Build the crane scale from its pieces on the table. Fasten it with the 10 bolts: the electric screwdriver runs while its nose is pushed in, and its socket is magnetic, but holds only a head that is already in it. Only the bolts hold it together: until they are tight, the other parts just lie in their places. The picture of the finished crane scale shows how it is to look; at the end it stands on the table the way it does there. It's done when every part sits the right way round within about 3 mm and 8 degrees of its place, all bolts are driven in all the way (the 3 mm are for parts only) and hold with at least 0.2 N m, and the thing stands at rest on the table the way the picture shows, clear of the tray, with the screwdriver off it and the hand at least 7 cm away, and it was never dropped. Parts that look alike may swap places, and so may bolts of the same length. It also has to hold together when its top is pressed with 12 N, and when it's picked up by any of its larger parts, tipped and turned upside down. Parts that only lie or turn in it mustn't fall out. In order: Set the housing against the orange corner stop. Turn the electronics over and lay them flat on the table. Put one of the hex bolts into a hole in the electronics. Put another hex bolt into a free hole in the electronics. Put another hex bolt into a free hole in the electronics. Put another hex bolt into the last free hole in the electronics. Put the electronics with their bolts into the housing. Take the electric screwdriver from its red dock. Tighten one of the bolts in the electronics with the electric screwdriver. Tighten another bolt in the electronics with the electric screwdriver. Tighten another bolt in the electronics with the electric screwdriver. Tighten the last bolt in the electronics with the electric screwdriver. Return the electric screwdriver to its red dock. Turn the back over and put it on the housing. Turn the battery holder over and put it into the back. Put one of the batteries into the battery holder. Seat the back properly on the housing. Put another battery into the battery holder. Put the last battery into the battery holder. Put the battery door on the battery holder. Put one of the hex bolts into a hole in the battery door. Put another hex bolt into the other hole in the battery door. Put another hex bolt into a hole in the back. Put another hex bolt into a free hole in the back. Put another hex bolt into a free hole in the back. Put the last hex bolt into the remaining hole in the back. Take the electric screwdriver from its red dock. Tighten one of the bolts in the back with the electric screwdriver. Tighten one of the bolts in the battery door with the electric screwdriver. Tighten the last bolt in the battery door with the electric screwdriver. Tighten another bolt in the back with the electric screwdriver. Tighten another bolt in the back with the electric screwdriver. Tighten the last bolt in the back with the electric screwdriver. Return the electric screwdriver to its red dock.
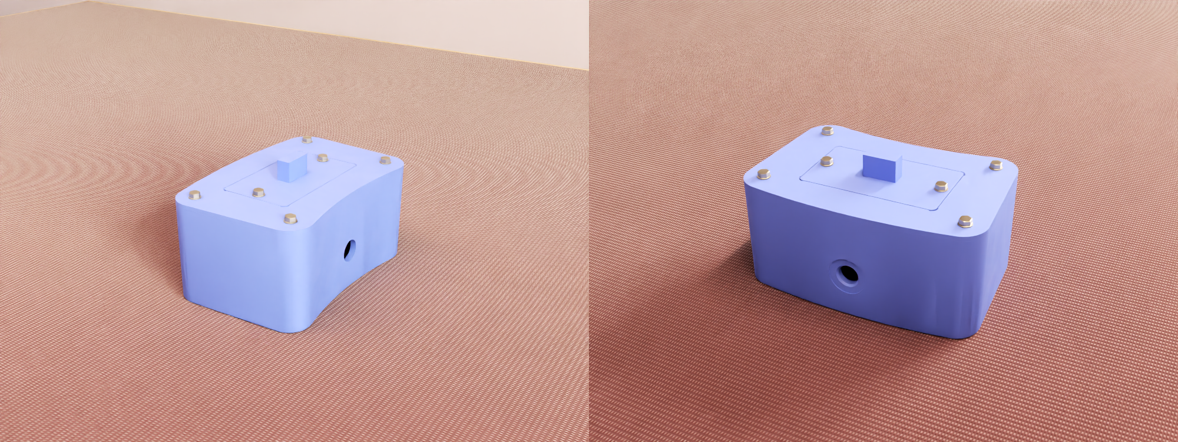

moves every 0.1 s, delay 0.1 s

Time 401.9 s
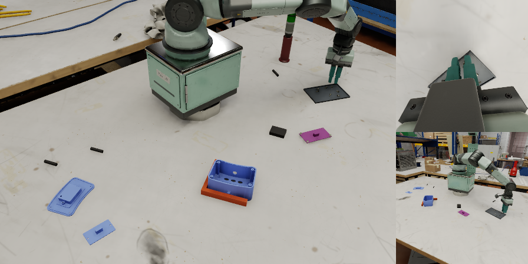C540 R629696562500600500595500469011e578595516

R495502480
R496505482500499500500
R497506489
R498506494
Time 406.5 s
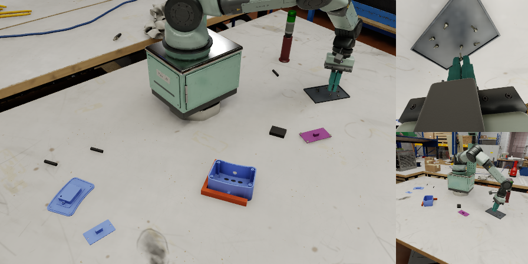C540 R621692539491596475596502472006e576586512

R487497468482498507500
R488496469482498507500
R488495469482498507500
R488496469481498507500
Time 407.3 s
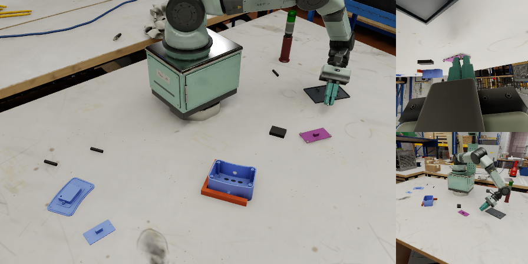C540 R610689512476567430596508475006e578590521

R490499470482498507500e503518506
R489500471482498507500
R488501471482498506500
R489503474485498505500
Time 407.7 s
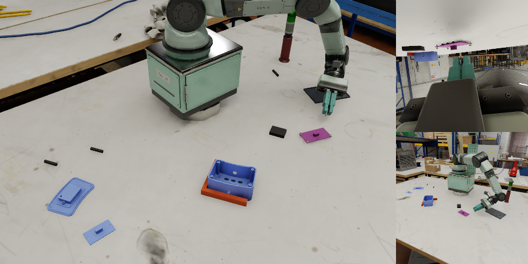C540 R605689500473544415596511475006e579597524

R492506478490499503500
R495508486495499502500
R498510493498500501500
R500508498
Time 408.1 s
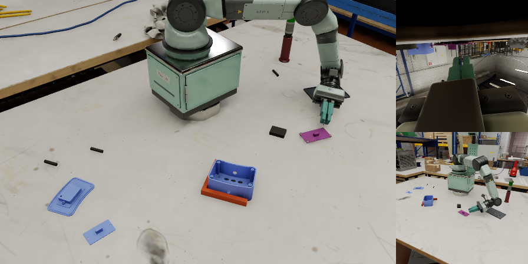C540 R602692492473532409596512475006e579603525

hold
hold
hold
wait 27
R501502500
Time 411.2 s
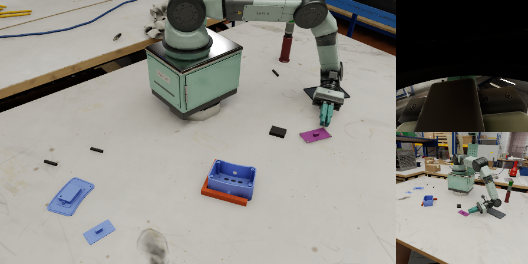C540 R602693491472532409596512475006e579606525

R501504500
R500504500
R500503499
R501502499
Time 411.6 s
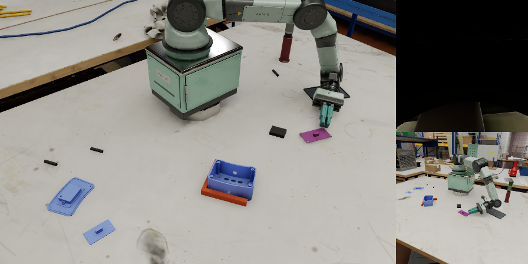C540 R602694491472532409596512475006e579607525

R502502499
R500501500
R499501501
R498500501
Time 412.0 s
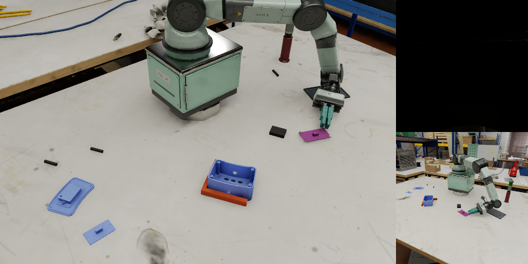C540 R603695491472532409596512475006e579608525

hold
hold
R500500499
R501500500
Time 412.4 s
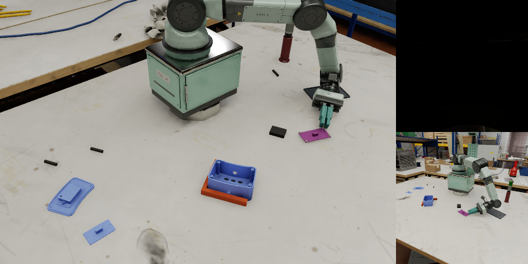C540 R602695491472532409596512475006e579607525

hold
R500500501
R499500501
R499500500
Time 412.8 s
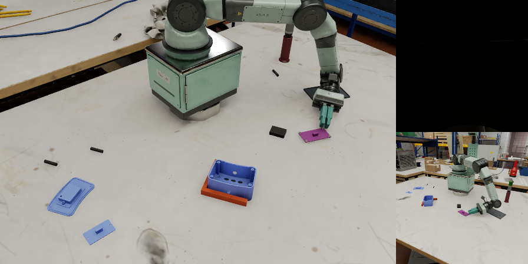C540 R602695491472532409596512475006e579608525

hold
R501501499
hold
hold
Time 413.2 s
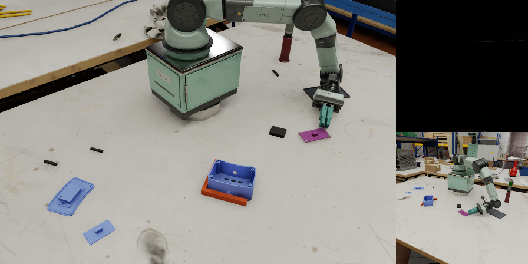C540 R602695491472532409596512475006e579608525

hold
hold
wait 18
R500501500500500500505
hold
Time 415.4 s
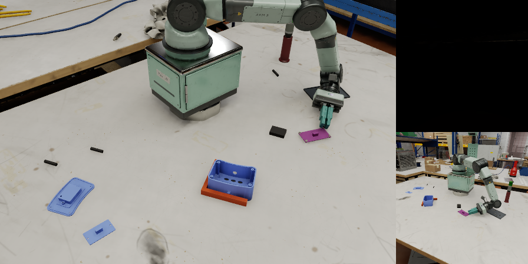C540 R602695491472532409596512475006e579608525

hold
hold
hold
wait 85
R500496500501501500500
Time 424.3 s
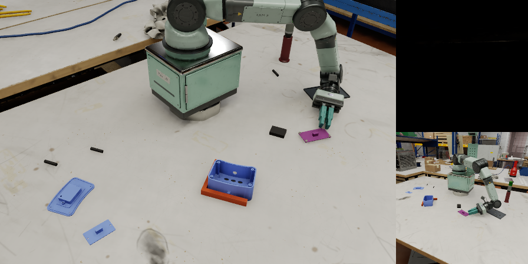C540 R602695491472532409596512475011e579608525

R500490500502502499500
R499489500505505497500
R498491501510509496511
R497493501513512495500e498480475
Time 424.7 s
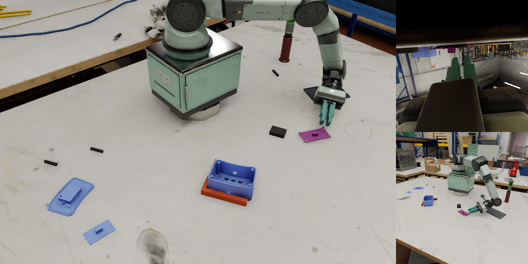C540 R602692491469537413595511471011e579604523

R497495501513513494500
R497497500513513493500
R497497500512513493500
R497497499512513492500
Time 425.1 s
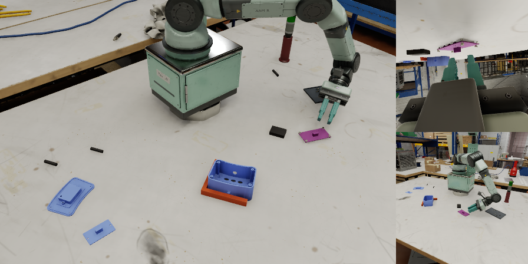C540 R601690492458556429589510455022e578596513

R497498499512513491500
R497498498511512491500
R497498498511512491500
R497499497511513490500
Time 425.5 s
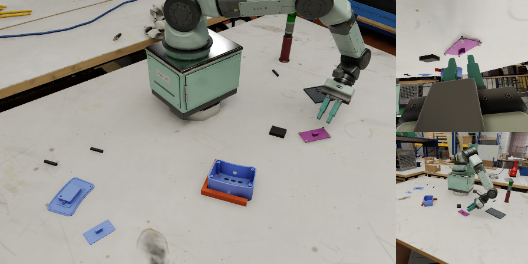C540 R600689491455572447581507441022e575588503

R497501497510513490500
R498501497510513489500e486488471
R498501497510513489500
R498501496509513488500
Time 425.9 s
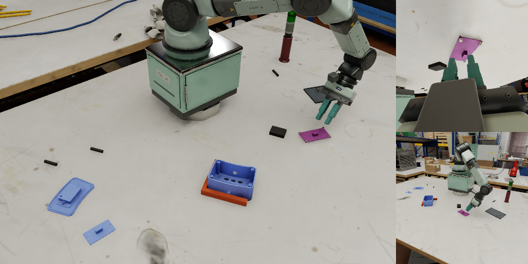C540 R599689490459585468569505428022e569582491

R499502497508512488500
R499502496508512488500
R499502497507512488500
R499502496506513487500
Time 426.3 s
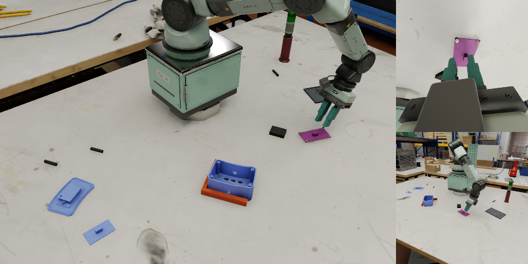C540 R598690488470594484556504417022e563576481

R499502496506513486500
R500503496506513487500
R500504496505513487500
R501506496504511488500
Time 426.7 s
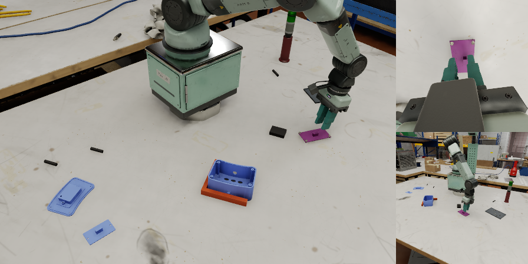C540 R598691487488599496539501408022e556571474

R501508496503508490500
R501507497502505494500
R500503499501502497500
hold
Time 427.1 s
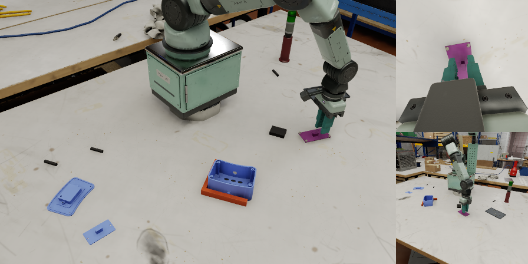C540 R598694485500600500529501404022e553569471

R500500500
hold
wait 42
R497500499
R492501497
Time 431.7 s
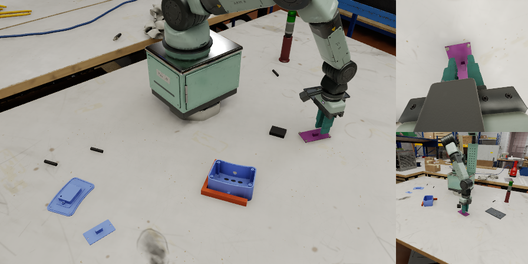C540 R598694485500600501529500404022e552569471

R489503496e496498496
R490504497
R494504498
R498505499
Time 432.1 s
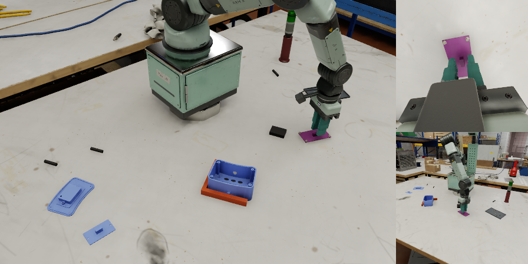C540 R595695484500600501529500404022e551569470

R500505500
R500505500
R499505500
R499505501
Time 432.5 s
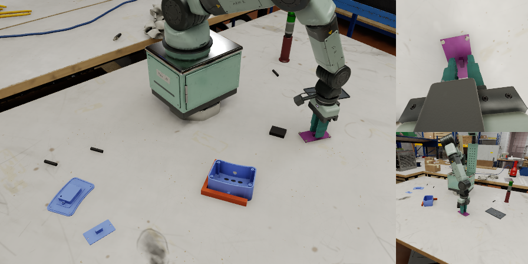C540 R594697484500600501529500404022e552570470

R499504501
hold
hold
R500500500500500500478
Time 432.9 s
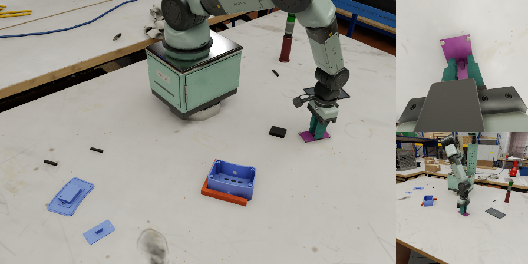C540 R594699484500600501529500404022e553571470

hold
hold
hold
hold
